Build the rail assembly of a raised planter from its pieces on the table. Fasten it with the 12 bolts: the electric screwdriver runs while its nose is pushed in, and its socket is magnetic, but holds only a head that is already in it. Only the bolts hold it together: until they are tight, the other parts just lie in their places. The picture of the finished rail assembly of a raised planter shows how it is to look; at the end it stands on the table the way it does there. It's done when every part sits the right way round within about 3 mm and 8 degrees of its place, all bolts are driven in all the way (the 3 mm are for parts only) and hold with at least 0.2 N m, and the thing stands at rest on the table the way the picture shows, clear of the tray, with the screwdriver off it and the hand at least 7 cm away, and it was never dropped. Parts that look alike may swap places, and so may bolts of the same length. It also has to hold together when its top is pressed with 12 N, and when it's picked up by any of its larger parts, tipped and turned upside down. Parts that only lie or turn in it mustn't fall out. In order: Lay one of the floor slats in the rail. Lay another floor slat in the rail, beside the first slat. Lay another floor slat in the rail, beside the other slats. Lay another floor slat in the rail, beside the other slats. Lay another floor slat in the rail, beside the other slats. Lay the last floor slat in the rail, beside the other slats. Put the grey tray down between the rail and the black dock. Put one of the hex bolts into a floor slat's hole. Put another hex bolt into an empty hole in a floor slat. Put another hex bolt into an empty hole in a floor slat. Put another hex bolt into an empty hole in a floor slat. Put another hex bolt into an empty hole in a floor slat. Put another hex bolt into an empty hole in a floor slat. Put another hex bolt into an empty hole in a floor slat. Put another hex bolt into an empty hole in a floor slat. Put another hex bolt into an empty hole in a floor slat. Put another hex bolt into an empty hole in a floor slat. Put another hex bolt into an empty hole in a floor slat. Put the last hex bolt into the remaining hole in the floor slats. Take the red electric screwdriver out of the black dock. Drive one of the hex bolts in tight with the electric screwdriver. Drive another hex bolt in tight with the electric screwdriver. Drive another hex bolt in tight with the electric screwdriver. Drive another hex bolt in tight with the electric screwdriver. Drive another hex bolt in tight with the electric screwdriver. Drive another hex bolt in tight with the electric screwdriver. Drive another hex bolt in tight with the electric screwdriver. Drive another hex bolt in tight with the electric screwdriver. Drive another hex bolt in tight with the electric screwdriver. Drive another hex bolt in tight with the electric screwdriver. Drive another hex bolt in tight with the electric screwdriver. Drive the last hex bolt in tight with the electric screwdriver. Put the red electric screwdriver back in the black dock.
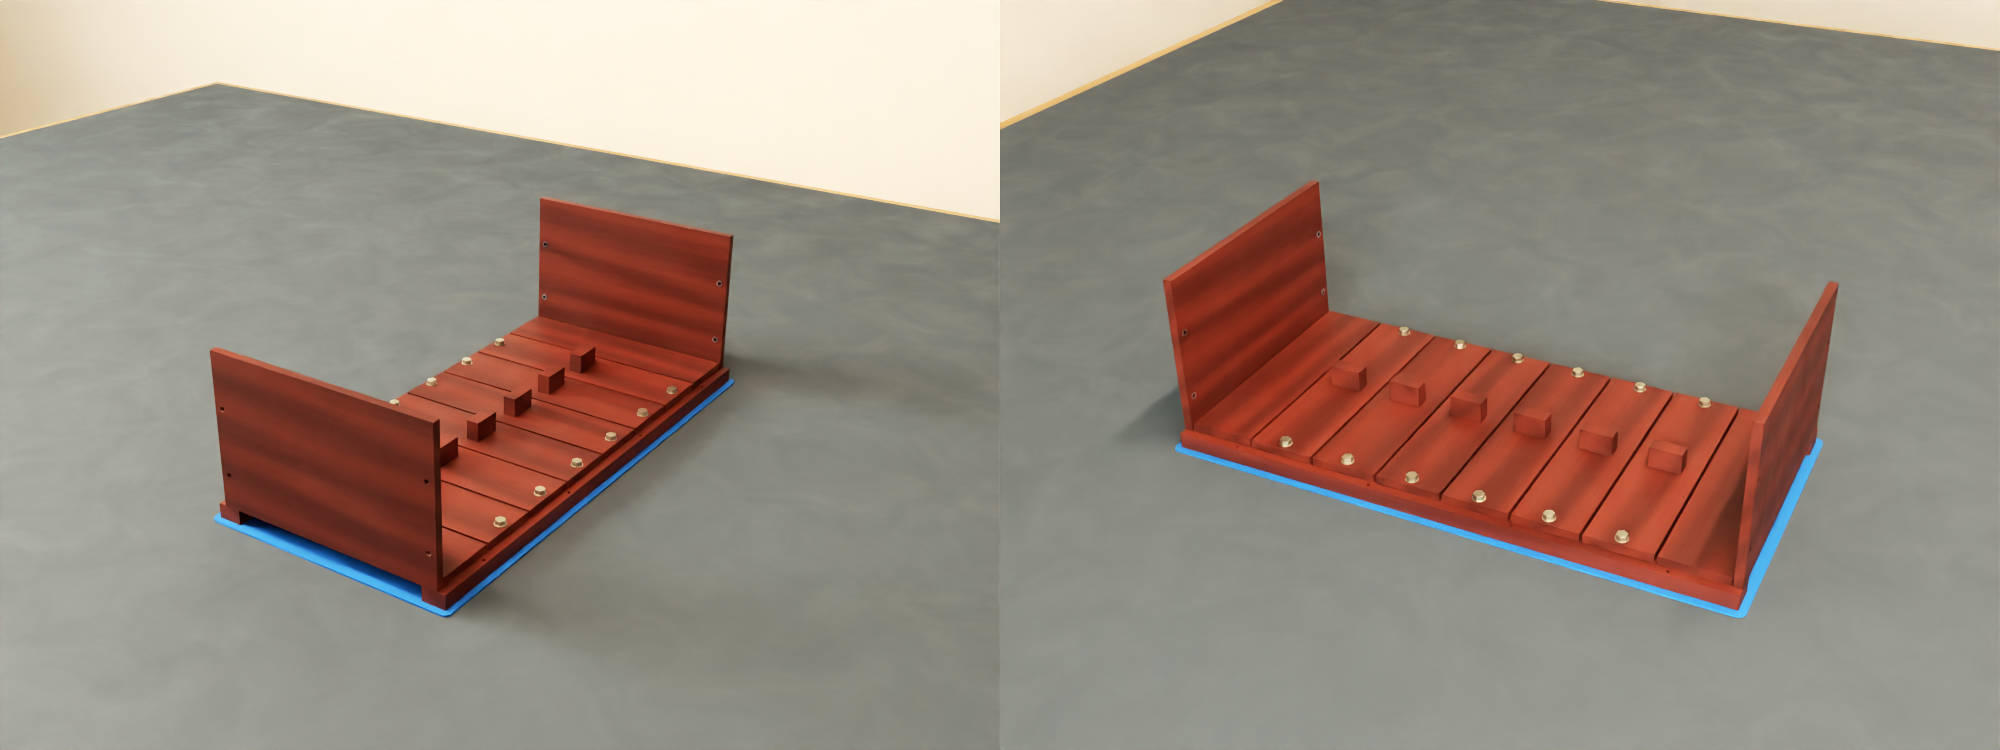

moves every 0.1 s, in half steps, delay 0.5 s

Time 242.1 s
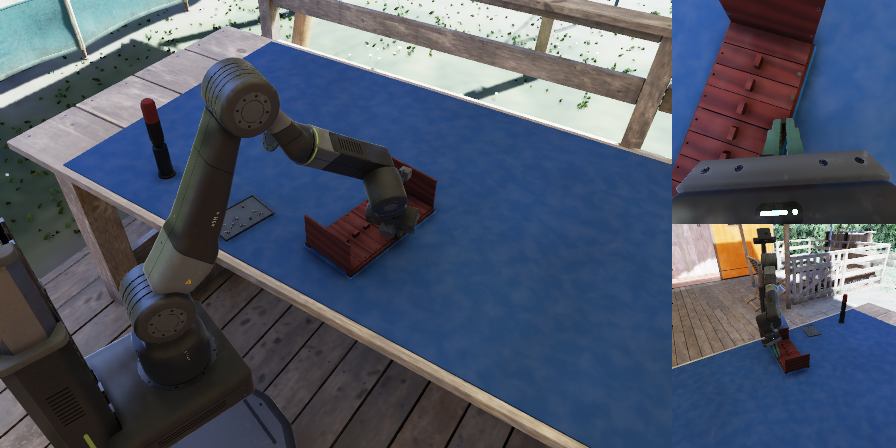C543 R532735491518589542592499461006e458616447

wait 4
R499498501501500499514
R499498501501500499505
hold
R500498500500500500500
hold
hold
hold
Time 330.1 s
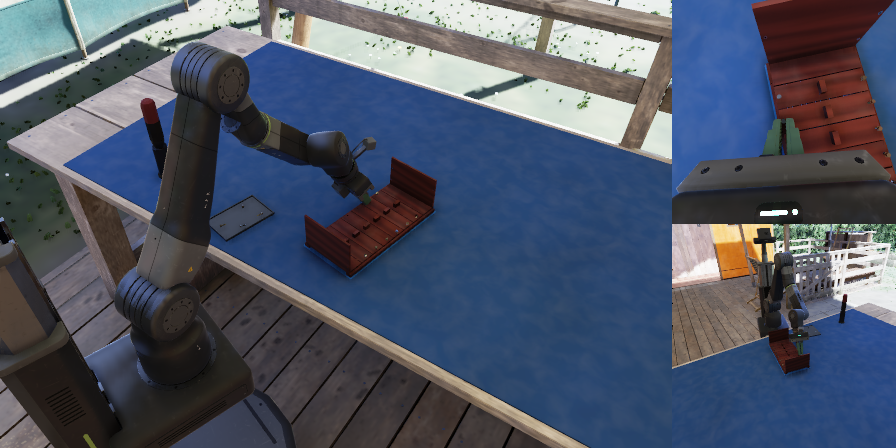C543 R515735521538588527560498420006e443616464

hold
hold
hold
R497490497500498500500
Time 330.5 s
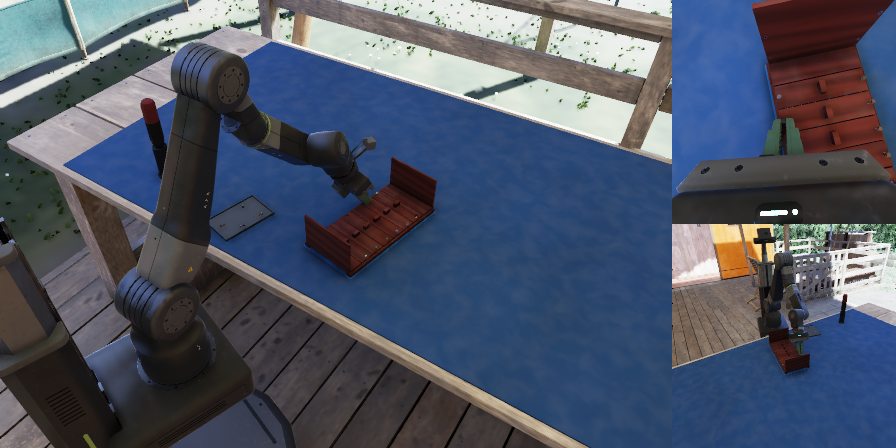C543 R515735521538588527560498420006e443616464

R491472497497494497500
R480460495494484492505
R463466492490472487500
R455478490485462483500
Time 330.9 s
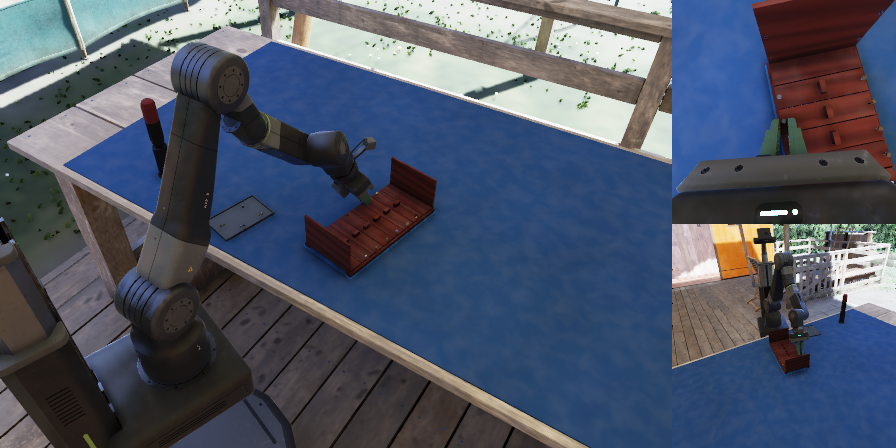C543 R515735521538588527560498420011e443616464

R449490490484458479500
R447496488484458479500
R447496488483458481500
R447498488481458479500
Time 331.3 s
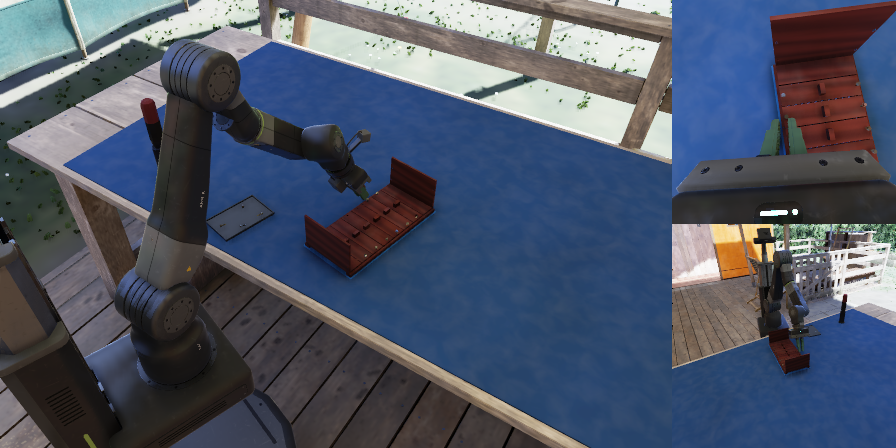C543 R512729520539588527567493426011e440614461

R447498488481458479500
R446498490481458479500
R446496490481458479500
R446498490481458479500
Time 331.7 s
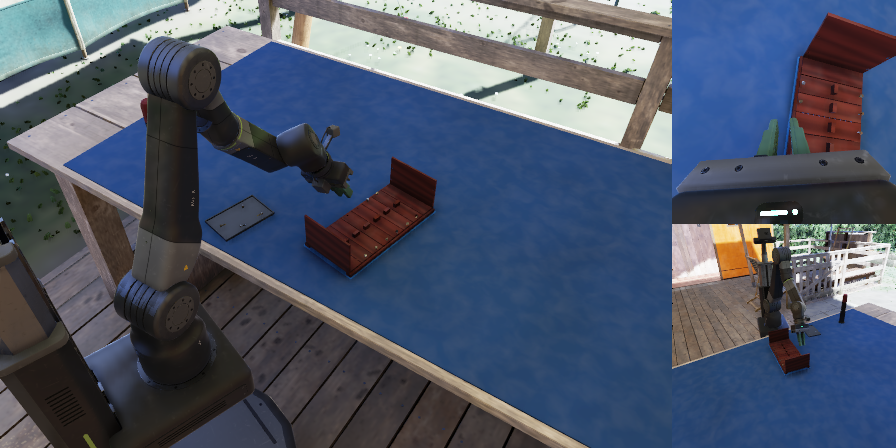C543 R500727518543585530584474452016e433610457

R447498488480458478500
R447498488480460478500
R449498490480460478500
R449498490477460478500
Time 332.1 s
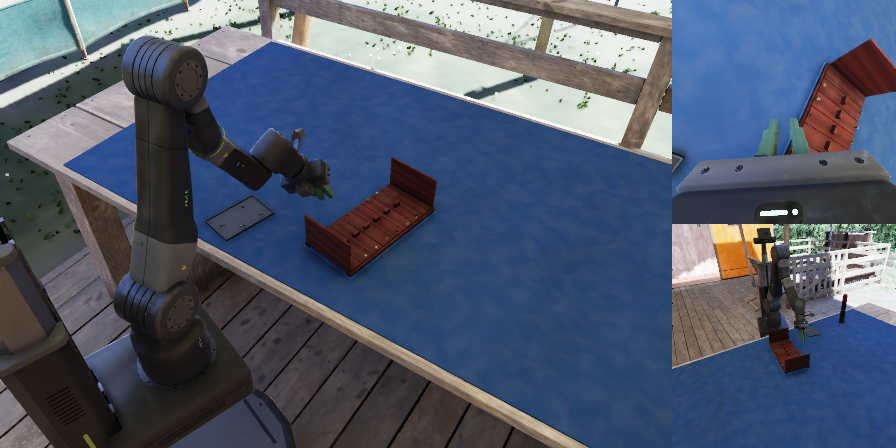C543 R489727516547583531588455485016e429608452

R449498490477460478500
R447498488478462476500
R447498488478462476500
R447496488475462477500
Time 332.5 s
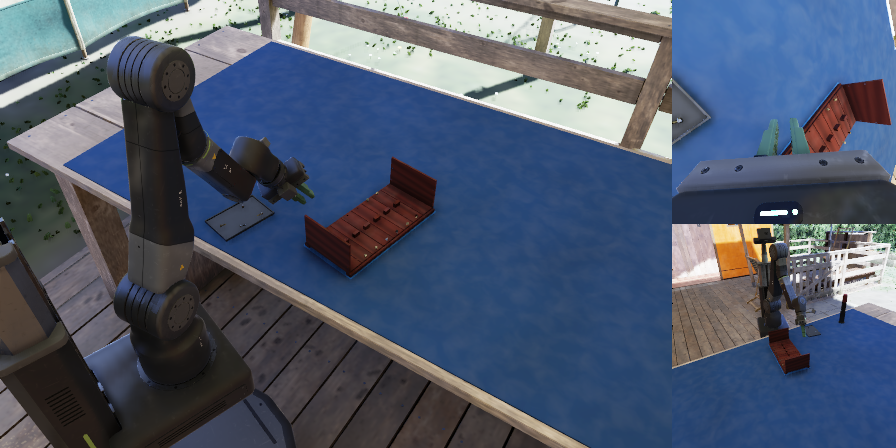C543 R477726514551579534579441520016e425606448

R447498488475464477500
R447498491475464477500
R449498490475464477500
R449498490475464477500
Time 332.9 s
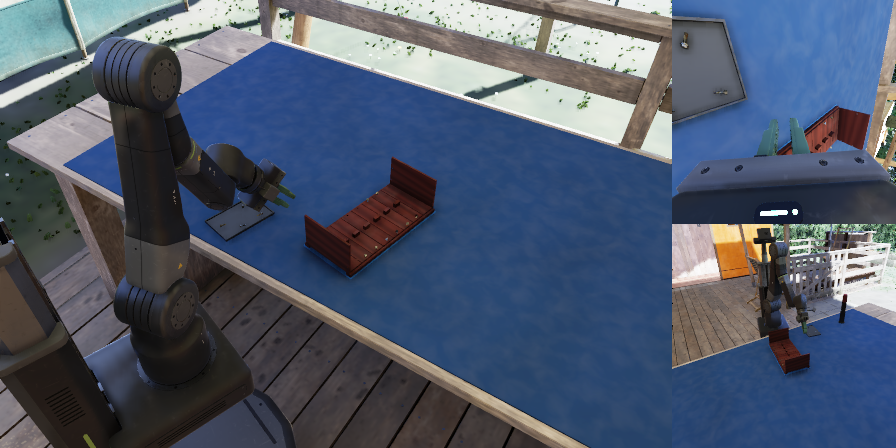C543 R466726512554576536557435551016e421604445

R449498490474464475500
R449498490474466475500
R449498490474466475500
R449496490473466474500
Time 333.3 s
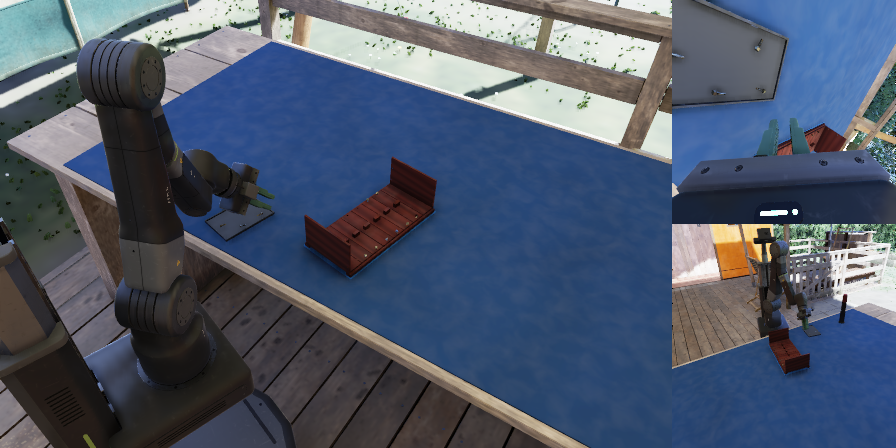C543 R454725510558572538527439575016e416604444

R447498488473466474500
R447500488473468474500
R450500491473468474500
R452504493474470475500
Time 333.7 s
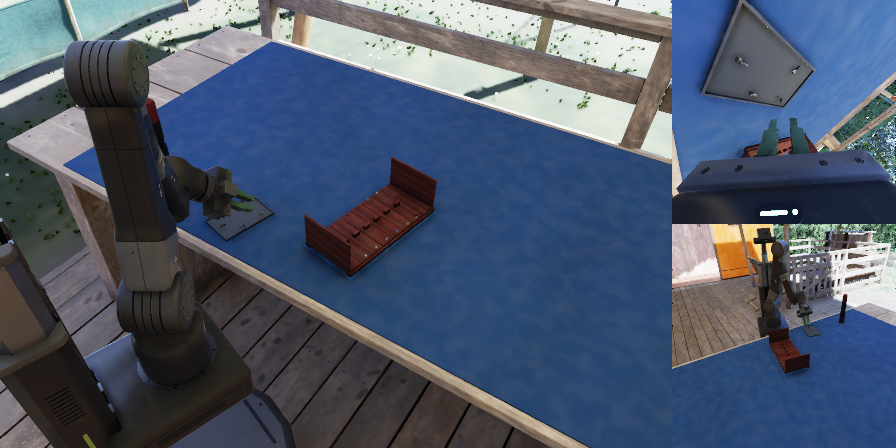C543 R443725507561569540494453588016e410603444

R456516491475474477500
R463526492480478483500
R479532496487486490500
R491528497494494494500
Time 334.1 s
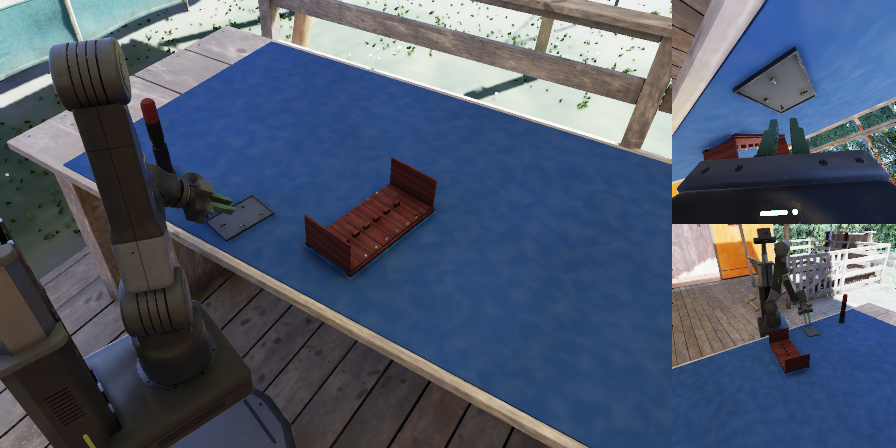C543 R431724505564564542464477590016e404604445

R499516499
hold
hold
hold
